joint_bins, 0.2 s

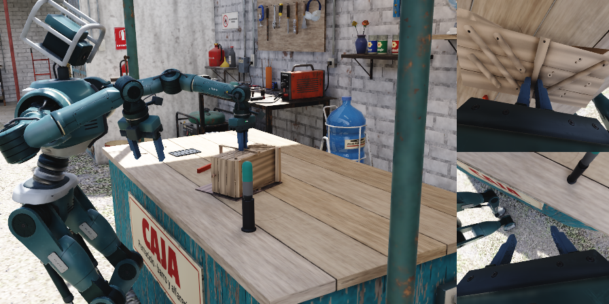R joints 75 79 -53 113 -72 94 -34, 390 -325 275, 11 32 -94, 94 -34 -1, 70. L joints 102 15 -125 43 -59 79 -18, 631 207 168, 0 0 -100, -62 -78 0, 11. Torso joints 355. Base. Camera 719 -1607 599, -8 97 -24, 100 7 -3

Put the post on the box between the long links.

128 128 128 128 128 128 128 162 129 129 128 129 128 128 128 1 128 128 128 128
